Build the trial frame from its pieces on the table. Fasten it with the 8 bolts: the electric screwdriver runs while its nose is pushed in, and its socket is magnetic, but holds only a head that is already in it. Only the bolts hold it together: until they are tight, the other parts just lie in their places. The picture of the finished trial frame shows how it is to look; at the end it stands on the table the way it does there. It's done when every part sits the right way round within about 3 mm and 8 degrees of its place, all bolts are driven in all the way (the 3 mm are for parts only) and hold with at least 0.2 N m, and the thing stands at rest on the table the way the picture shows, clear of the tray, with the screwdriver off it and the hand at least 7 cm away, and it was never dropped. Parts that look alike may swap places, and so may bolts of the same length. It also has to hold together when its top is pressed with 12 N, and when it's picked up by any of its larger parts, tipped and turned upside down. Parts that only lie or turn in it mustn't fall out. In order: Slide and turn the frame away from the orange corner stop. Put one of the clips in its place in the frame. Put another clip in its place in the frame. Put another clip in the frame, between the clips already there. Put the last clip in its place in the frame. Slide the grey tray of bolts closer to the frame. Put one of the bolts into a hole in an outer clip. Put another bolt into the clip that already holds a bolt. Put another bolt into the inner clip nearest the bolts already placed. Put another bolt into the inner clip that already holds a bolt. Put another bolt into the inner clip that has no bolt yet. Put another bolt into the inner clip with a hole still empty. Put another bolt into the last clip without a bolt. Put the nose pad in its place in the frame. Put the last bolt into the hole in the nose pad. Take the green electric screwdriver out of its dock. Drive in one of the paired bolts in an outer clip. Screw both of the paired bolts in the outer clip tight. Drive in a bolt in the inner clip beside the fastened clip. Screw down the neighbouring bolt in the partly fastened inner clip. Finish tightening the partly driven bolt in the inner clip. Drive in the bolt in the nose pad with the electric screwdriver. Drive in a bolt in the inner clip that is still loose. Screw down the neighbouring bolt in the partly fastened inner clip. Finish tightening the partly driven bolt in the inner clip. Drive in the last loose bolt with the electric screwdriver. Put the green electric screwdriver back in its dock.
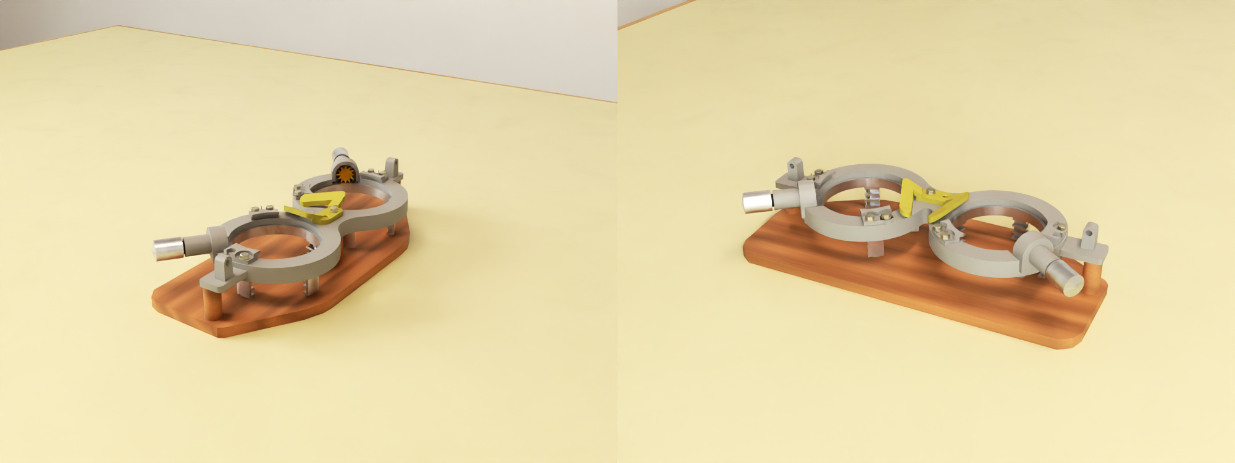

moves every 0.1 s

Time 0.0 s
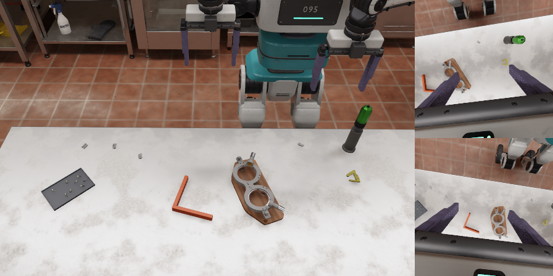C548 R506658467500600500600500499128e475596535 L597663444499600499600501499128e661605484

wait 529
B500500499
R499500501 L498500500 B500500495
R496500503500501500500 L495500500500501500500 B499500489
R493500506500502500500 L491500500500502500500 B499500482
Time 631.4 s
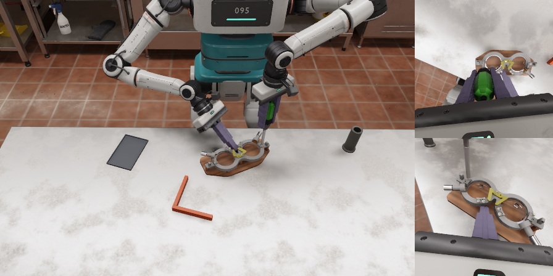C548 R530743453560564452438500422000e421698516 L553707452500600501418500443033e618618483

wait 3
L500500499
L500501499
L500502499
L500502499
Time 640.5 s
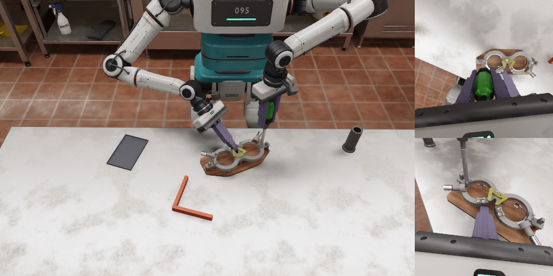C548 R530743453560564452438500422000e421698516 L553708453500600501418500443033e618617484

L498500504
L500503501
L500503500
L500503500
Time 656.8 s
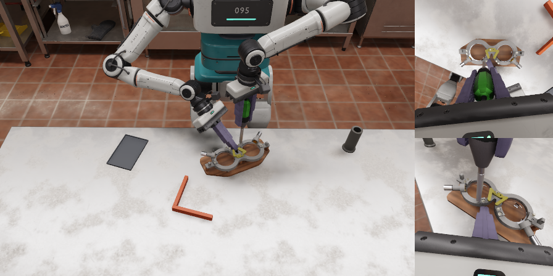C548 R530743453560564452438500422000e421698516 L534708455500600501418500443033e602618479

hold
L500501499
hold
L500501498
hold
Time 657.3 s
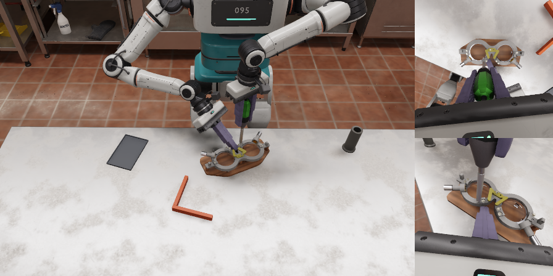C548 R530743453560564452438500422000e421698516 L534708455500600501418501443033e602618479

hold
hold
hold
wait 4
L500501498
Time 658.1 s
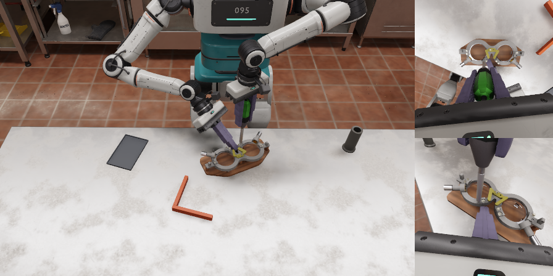C548 R530743453560564452438500422000e421698516 L534708455500600501418501443033e602618479

hold
hold
hold
hold
hold
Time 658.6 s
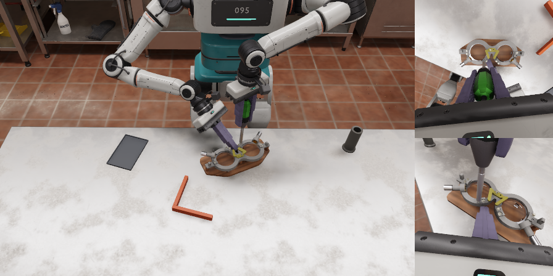C548 R530743453560564452438500422000e421698516 L534708455500600501418501443033e602619479

hold
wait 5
L500502499
hold
L500503499
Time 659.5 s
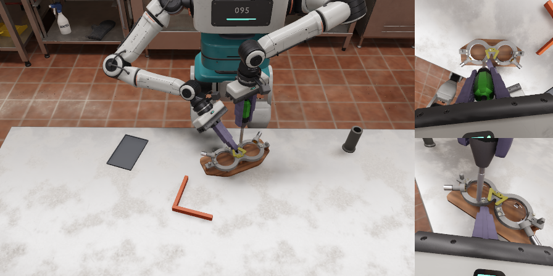C548 R530743453560564452438500422000e421698516 L534708455500600501418500443033e602619479

hold
L500504499
hold
L500504499
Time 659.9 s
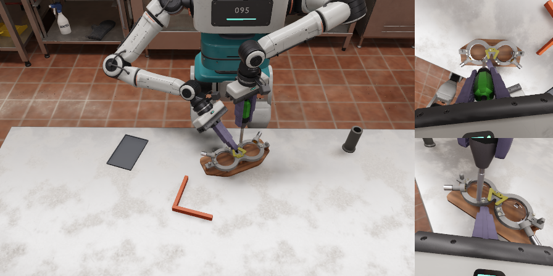C548 R530743453560564452438500422000e421698516 L535708455500600501418500443033e602619479

hold
L499504498
hold
L500503499
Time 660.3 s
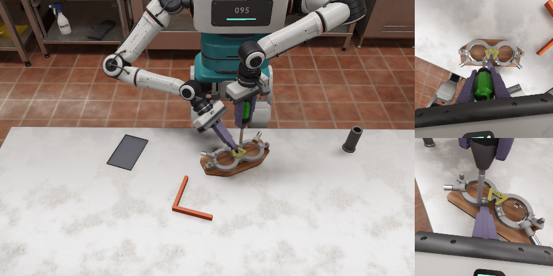C548 R530743453560564452438500422000e421698516 L534709454500600501418501443033e602619479

L500504499
L500504499
L500504499
hold
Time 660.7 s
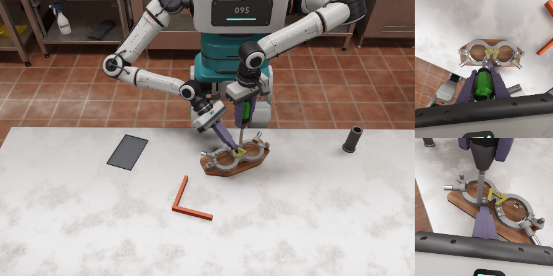C548 R530743453560564452438500422000e421698516 L534709455500600501418500443033e602619479

L500504499
hold
L500504499
hold
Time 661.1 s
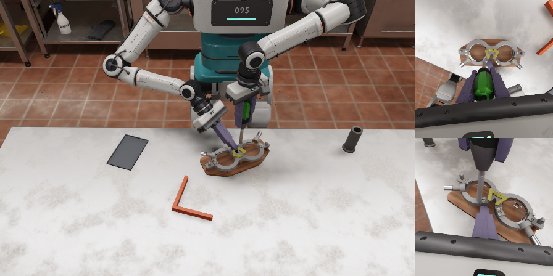C548 R530743453560564452438500422000e421698516 L534709455500600501418500443033e602619479

hold
hold
hold
hold
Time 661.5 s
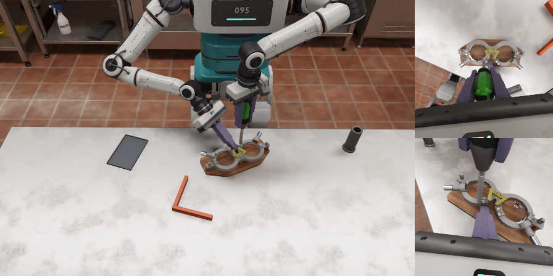C548 R530743453560564452438500422000e421698516 L534709455500600501418500443033e602619479

hold
hold
hold
hold
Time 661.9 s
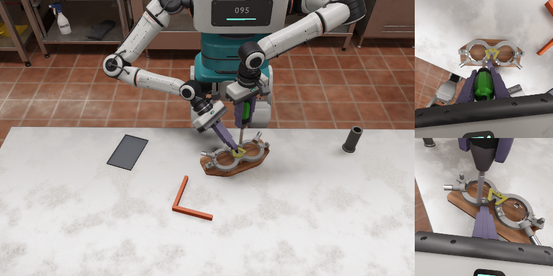C548 R530743453560564452438500422000e421698516 L534709455500600501418500443033e602619479

hold
hold
L500502499
L500499499
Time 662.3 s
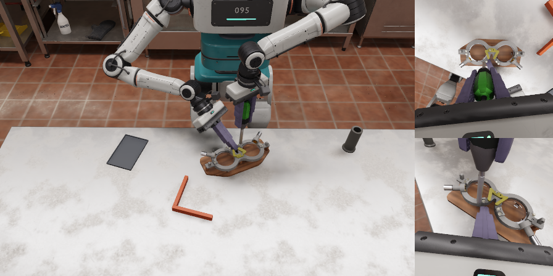C548 R530743453560564452438500422000e421698516 L534709455500600501418500443033e602619479

L501496499
L501493499
L501489498
L501489497500500499500
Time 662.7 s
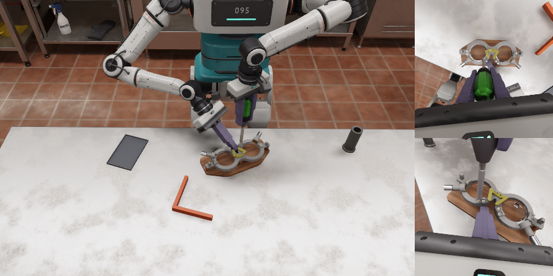C548 R530743453560564452438500422000e421698516 L535706454500600501418500443033e603618480

L502492497
L502495497
L502497496
hold
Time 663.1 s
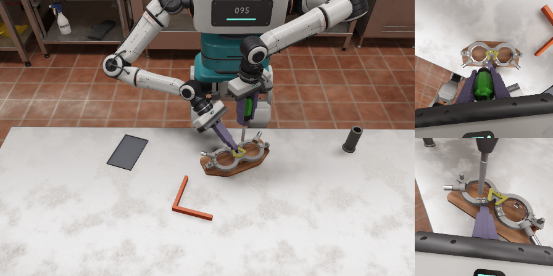C548 R530743453560564452438500422000e421698516 L536704453500600501418501443033e603617480

hold
hold
hold
hold
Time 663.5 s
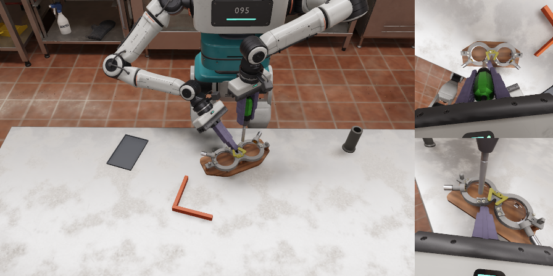C548 R530743453560564452438500422000e421698516 L536704453500600501418501443033e603617480

hold
hold
hold
hold
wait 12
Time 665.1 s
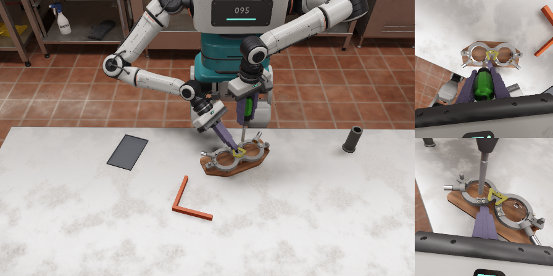C548 R530743453560564452438500422000e421698516 L536704453500600501418501443033e603617480

hold
hold
hold
hold
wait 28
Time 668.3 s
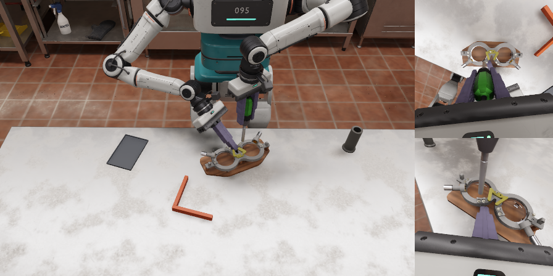C548 R530743453560564452438500422000e421698516 L536704453500600501418501443033e603617480

hold
hold
hold
hold
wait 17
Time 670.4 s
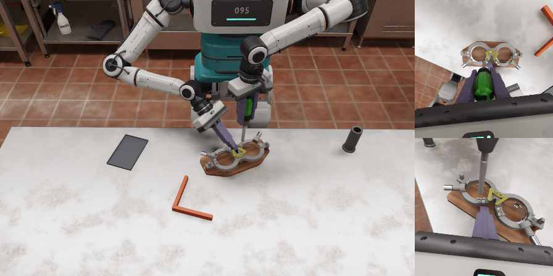C548 R530743453560564452438500422000e421698516 L536704453500600501418501443033e603617480

L498500499
L496501498
L494502498
L493503499
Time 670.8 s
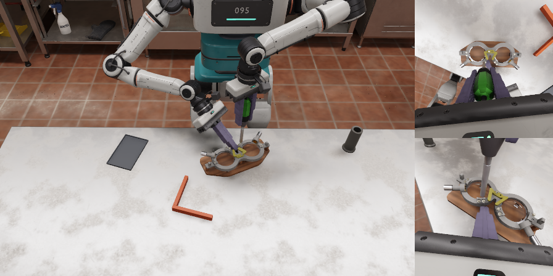C548 R530743453560564452438500422000e421698516 L534705453500600501418501443033e601618479

L494504499
L496504498
L499504499
L500502499
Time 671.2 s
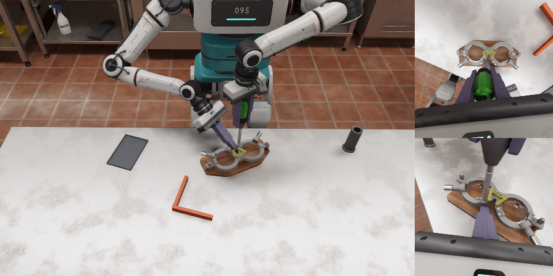C548 R530743453560564452438500422000e421698516 L532707453500600501418501443033e599619479

hold
L500500499
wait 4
L500500499
L500501499
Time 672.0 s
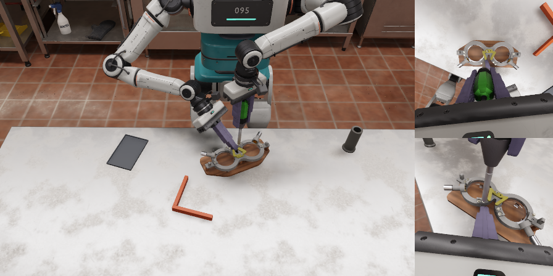C548 R530743453560564452438500422000e421698516 L532707452500600501418501443033e600619479

L500502499
L500502500
hold
hold
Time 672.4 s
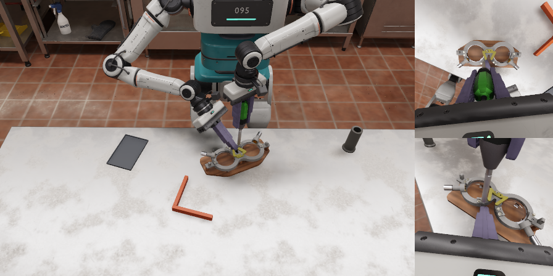C548 R530743453560564452438500422000e421698516 L532708453500600501418501443033e600619479

hold
hold
hold
L500500499
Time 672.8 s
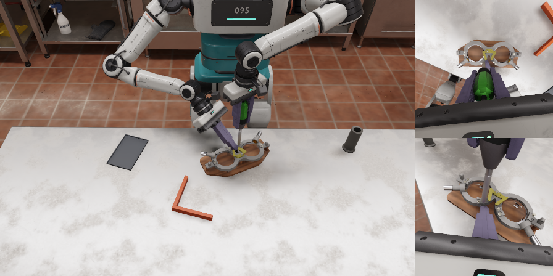C548 R530743453560564452438500422000e421698516 L532708453500600501418501443033e600619479

hold
hold
L500500499
L501500499
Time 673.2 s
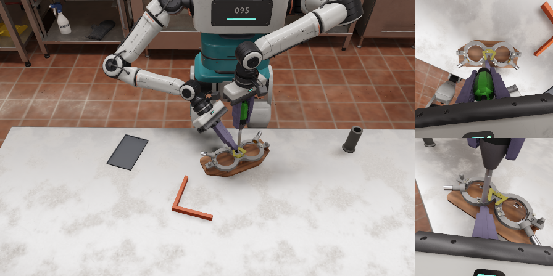C548 R530743453560564452438500422000e421698516 L532708453500600501418501443033e600619479

hold
L501500499
L501499498
hold
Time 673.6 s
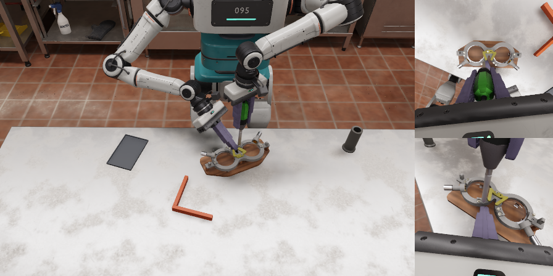C548 R530743453560564452438500422000e421698516 L533708452500600501418501443033e600619479

hold
hold
hold
L500500499
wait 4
